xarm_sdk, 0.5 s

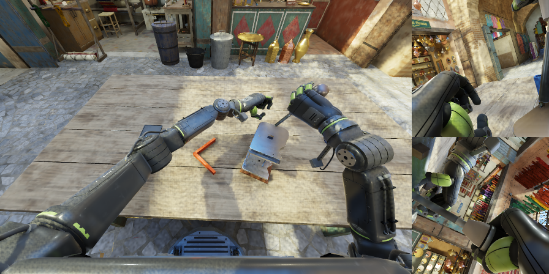R 490 -300 297, 93 -37 -6, 38 92 14, 0, tips 15 42 123, 21 49 124, 6 44 122, -12 47 122, -28 48 109. L 585 -264 150, 6 -74 -67, -51 55 -66, 7, tips 18 -31 106, 18 -63 108, 6 -43 74, -9 -40 66, -21 -39 60. Base. Head 0 50. Camera 100 -3 563, 64 0 -77, 0 -100 0
right.set_servo_cartesian([489.7, -300.5, 296.5, 112.7, 81.1, 90.5])
right.set_gripper_position(0)
right.move_thumb(15.3, 41.8, 123.0)
right.move_index(20.8, 48.7, 123.6)
right.move_middle(5.6, 43.8, 121.8)
right.move_ring(-12.4, 46.7, 121.8)
right.move_little(-28.0, 48.2, 109.0)
left.set_servo_cartesian([584.6, -264.0, 150.2, -135.2, -20.3, -156.5])
left.set_gripper_position(62)
left.move_thumb(17.7, -31.2, 106.3)
left.move_index(17.7, -63.2, 107.5)
left.move_middle(5.9, -43.2, 73.8)
left.move_ring(-9.5, -40.1, 66.2)
left.move_little(-21.4, -39.0, 59.8)
base.move(0.0, 0.0, 0.0)
head.move(0.0, 50.0)

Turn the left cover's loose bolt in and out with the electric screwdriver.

right.set_servo_cartesian([490.9, -297.3, 297.0, 114.2, 81.0, 92.1])
right.move_thumb(19.2, 66.8, 111.0)
right.move_index(18.9, 26.7, 110.6)
right.move_middle(5.3, 41.0, 120.1)
right.move_ring(-12.4, 46.6, 121.8)
right.move_little(-27.7, 48.3, 108.9)
left.set_servo_cartesian([584.5, -264.1, 150.3, -135.2, -20.3, -156.5])
left.set_gripper_position(65)
left.move_thumb(18.0, -30.6, 106.2)
left.move_index(17.8, -63.3, 107.5)
left.move_middle(5.7, -43.4, 74.0)
left.move_ring(-9.5, -40.1, 66.3)
left.move_little(-21.0, -39.5, 59.3)
